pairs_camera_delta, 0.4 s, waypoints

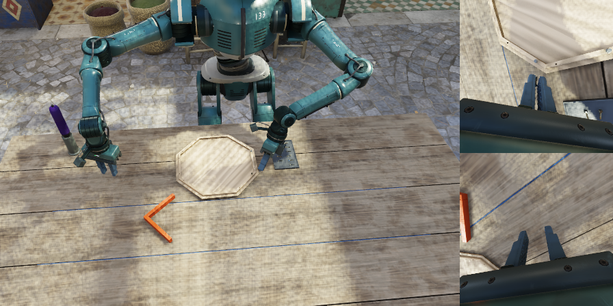R -414 61 1220, 0 67 75, -97 -19 17, 30. L 119 48 1305, -32 82 47, 36 -36 86, 6. Base. Camera 1064, 0 -67 -75

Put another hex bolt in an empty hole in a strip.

R: position x=+0 y=+0 z=+0 | L: position x=-62 y=+25 z=-33 rotation rx=-7.8 ry=+32.1 rz=-11.3 grip=-6 | base forward=+0 left=+0 turn_left=+0.0
